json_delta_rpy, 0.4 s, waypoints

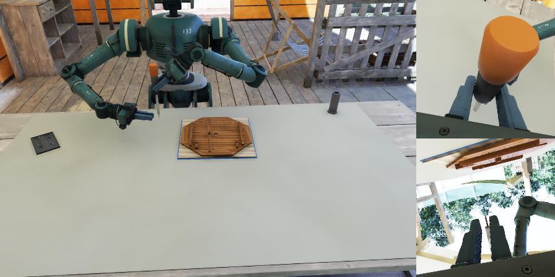R 421 -105 125, 17 98 -10, -99 17 0, 12. L 429 -67 266, 13 -78 -61, -99 -17 1, 29. Base. Camera 1610 95 793, -83 3 -55, 5 100 -1

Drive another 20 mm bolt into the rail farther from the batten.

{"right": {"position": {"x": -11.9, "y": -85.6, "z": -3.2}, "rotation": {"roll": -13.6, "pitch": 2.0, "yaw": 6.9}}, "left": {"position": {"x": -9.8, "y": 14.0, "z": -3.6}, "rotation": {"roll": 0.0, "pitch": -0.5, "yaw": -3.0}, "grip": 0.00}}
